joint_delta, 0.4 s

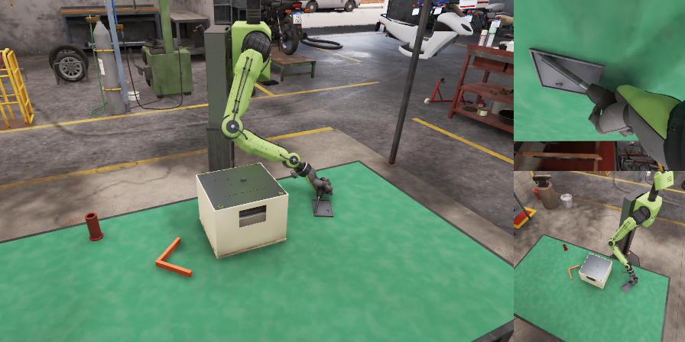R joints -24 31 91 -13 -126, 419 -409 57, 95 -32 2, 10 25 -96, 0, tips 35 64 102, 20 38 67, 5 37 67, -9 34 61. Torso joints 788. Base. Camera 130 -1666 846, -3 87 -49, 100 4 1

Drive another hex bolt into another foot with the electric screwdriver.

R509490530464495500t499501499i500509490m500508494r500510492 B500500500
